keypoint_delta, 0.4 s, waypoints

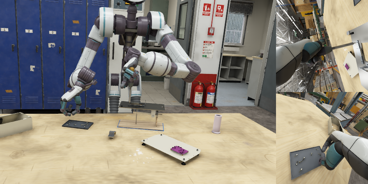R -346 485 1318, 7 99 -10, -78 -1 -63, 0, tips 24 46 133, 27 71 136, 8 54 93. L 26 256 1284, 63 41 -66, 71 5 70, 0, tips 85 -118 98, 31 -41 87, 8 -44 69. Base. Camera 532, 2 24 97, 100 -6 0

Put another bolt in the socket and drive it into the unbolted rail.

R500500500503500503496500497t500500500i500499499m500500500 L500506499500501501500501501t499500501i501499495m500496499
